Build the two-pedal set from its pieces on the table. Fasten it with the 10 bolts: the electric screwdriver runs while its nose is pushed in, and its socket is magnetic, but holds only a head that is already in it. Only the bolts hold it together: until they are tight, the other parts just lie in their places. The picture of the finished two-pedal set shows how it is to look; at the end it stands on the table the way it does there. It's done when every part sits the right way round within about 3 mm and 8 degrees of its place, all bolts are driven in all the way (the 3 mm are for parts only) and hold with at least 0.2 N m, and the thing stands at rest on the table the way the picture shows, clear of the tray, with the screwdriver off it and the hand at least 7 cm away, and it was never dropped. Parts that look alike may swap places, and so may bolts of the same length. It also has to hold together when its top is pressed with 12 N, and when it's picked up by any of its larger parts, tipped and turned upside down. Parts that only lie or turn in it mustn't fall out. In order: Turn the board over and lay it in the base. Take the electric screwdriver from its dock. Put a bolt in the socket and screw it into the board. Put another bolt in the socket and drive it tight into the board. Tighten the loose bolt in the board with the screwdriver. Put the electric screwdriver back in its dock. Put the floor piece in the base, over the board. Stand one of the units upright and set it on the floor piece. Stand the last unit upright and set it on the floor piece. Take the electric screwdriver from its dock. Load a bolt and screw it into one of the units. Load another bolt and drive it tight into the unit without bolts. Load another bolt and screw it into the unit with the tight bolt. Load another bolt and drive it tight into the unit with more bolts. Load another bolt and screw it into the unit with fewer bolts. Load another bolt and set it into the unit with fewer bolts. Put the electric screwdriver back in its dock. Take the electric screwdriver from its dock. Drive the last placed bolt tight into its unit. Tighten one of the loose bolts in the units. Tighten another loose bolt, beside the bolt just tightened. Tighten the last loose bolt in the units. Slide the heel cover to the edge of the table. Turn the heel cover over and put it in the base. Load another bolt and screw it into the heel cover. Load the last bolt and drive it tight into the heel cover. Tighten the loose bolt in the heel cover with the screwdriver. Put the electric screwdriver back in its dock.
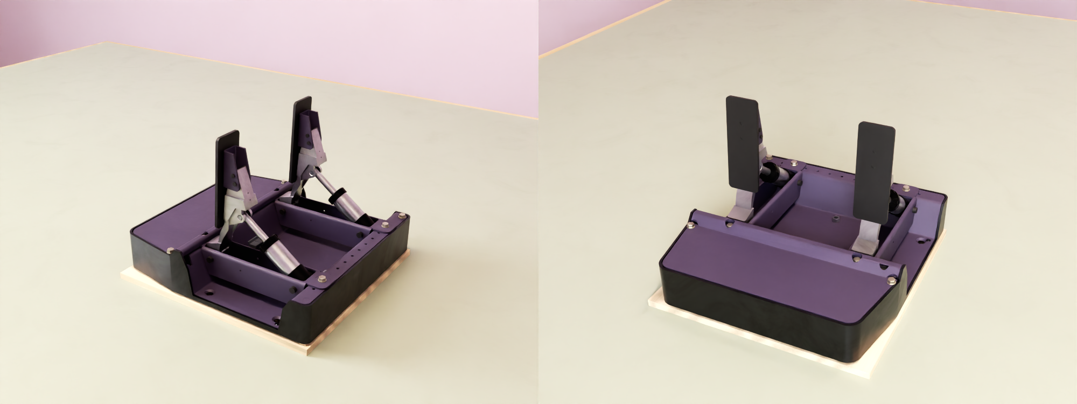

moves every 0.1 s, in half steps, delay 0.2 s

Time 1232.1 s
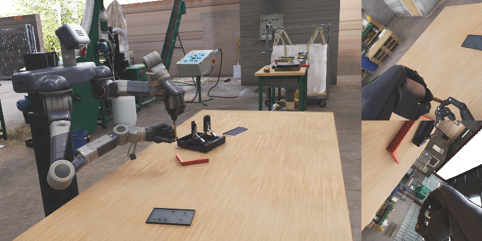C514 R491608604587510452548499588000t518540606i519553608m507544568r490541560l479540555e382619551 L489577604499600503421497561027t515473624i523431625m506431625r490457556l478458551e470562689

L497498503501484498500e499492496
L497500503500482500500
L499496502500488500500
Ri500498499 L497500503500510500500
L495498502500528500500
